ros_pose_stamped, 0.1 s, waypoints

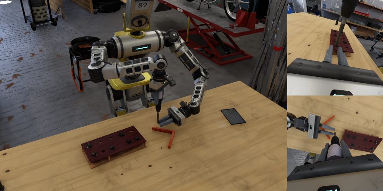R 447 -62 1034, 0 0 -100, 50 -87 0, 34. L 448 -44 879, 0 -98 -19, -100 0 1, 17. Base. Camera 1428 -606 1794, -76 36 -55, 42 91 0
right_pose: {position: {x: 0.4467, y: -0.0620, z: 1.0340}, orientation: {x: -0.966, y: -0.259, z: -0.002, w: 0.001}}
right_gripper: {position: 0.0340}
left_pose: {position: {x: 0.4475, y: -0.0436, z: 0.8793}, orientation: {x: 0.548, y: -0.544, z: 0.446, w: 0.452}}
left_gripper: {position: 0.0167}
base: {forward: 0.0000, left: 0.0000, turn_left: 0.000}

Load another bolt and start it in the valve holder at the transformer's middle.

right_pose: {position: {x: 0.4451, y: -0.0721, z: 1.0333}, orientation: {x: -0.964, y: -0.267, z: -0.003, w: 0.002}}
right_gripper: {position: 0.0000}
left_pose: {position: {x: 0.4483, y: 0.0007, z: 0.8789}, orientation: {x: 0.581, y: -0.532, z: 0.418, w: 0.452}}
base: {forward: -0.0002, left: 0.0000, turn_left: 0.000}
